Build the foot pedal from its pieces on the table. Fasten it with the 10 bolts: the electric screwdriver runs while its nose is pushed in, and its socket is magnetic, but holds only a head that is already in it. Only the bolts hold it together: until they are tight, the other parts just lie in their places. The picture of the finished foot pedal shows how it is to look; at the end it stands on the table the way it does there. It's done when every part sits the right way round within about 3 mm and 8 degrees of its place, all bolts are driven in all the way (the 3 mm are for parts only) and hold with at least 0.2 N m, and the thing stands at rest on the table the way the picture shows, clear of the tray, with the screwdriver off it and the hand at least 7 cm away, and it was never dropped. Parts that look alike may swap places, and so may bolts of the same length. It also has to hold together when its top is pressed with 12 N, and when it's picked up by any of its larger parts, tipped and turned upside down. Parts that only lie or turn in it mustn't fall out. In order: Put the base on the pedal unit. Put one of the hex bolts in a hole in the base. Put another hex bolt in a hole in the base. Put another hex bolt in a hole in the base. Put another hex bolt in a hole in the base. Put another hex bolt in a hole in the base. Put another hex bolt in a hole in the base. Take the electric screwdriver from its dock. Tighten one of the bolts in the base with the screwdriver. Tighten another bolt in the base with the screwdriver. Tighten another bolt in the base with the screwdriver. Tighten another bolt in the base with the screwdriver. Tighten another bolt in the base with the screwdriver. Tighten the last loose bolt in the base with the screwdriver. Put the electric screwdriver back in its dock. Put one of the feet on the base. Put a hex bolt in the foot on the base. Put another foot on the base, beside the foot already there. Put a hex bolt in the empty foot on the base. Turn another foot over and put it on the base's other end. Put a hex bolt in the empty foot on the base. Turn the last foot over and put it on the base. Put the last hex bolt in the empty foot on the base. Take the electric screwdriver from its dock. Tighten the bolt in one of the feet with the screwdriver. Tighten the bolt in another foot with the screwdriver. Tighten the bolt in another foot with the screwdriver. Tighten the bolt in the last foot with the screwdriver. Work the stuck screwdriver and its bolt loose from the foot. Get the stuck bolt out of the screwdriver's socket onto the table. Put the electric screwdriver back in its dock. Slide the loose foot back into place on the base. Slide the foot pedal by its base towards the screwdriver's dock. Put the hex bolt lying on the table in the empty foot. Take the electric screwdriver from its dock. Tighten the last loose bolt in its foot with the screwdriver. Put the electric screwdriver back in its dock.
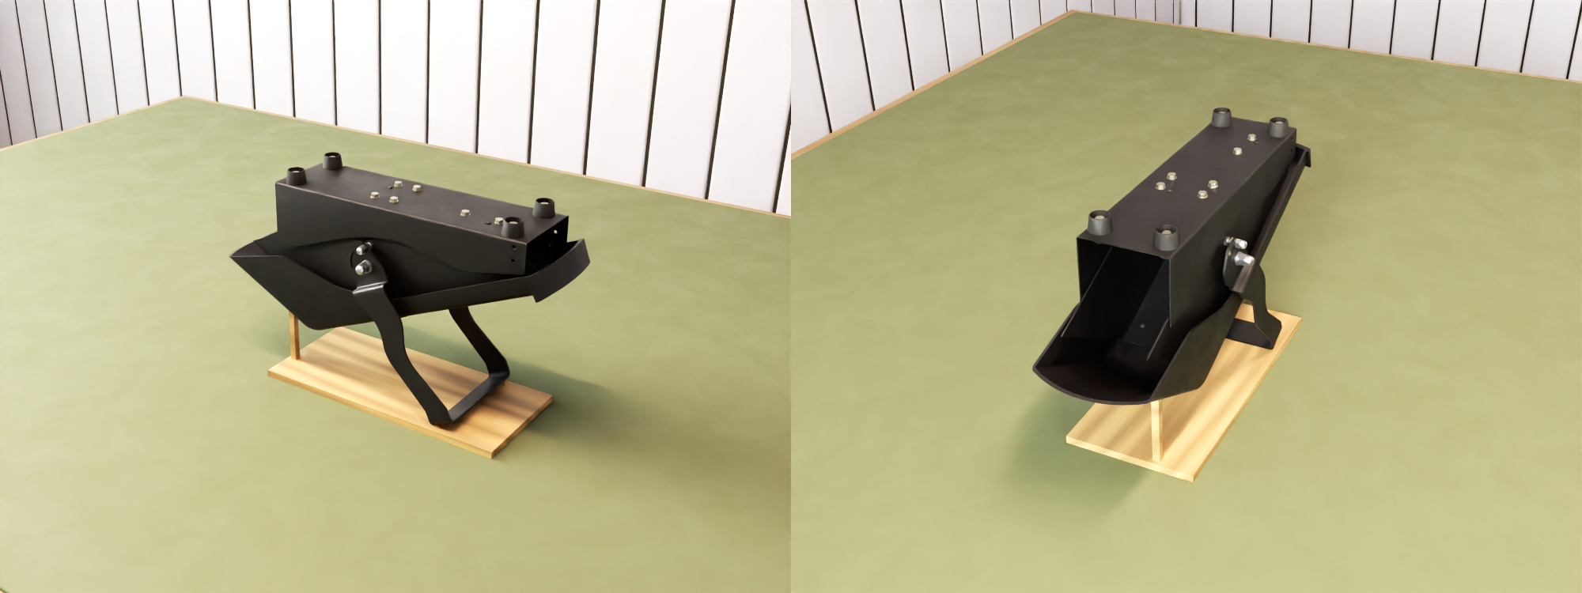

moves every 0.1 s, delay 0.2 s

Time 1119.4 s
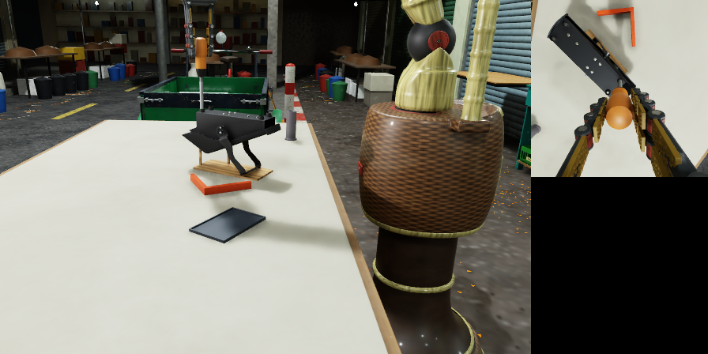C518 R456511573498600502407499463036e556411570

hold
hold
hold
hold
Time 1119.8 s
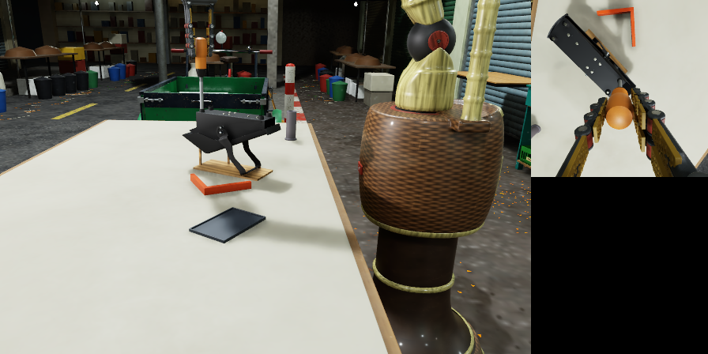C518 R456511573498600502407499463036e556411570

hold
hold
hold
hold
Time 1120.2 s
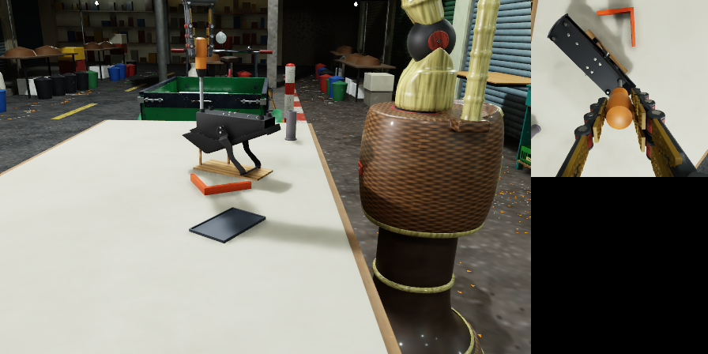C518 R456511573498600502407499463036e556411570

hold
hold
hold
hold
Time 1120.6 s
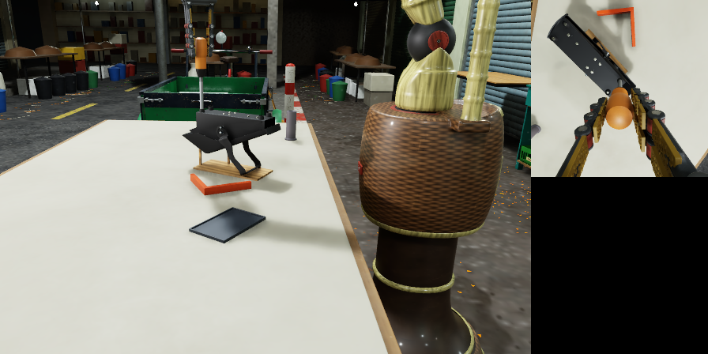C518 R456511573498600502407499463036e556411570

hold
hold
hold
hold
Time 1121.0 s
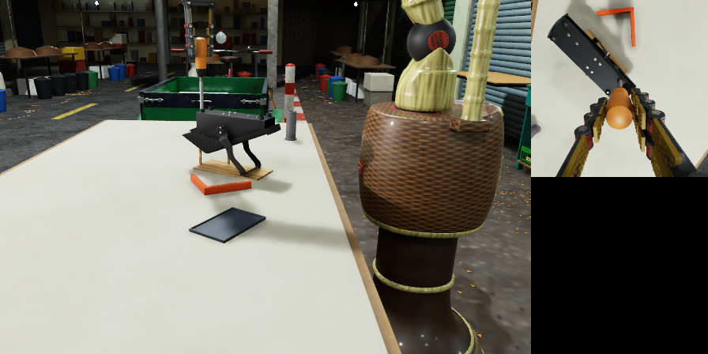C518 R456511573498600502407499463036e556411570

hold
hold
hold
hold
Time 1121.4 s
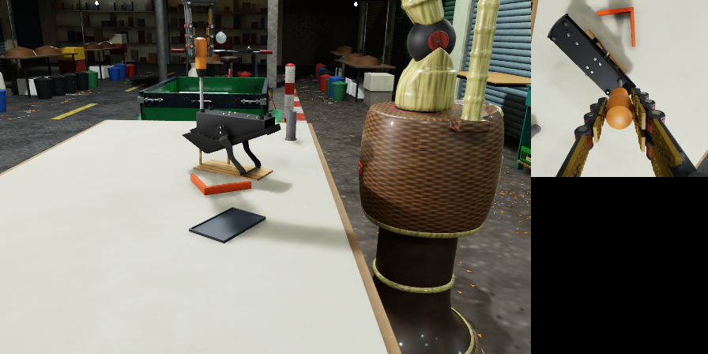C518 R456511573498600502407499463036e556411570

hold
hold
hold
hold
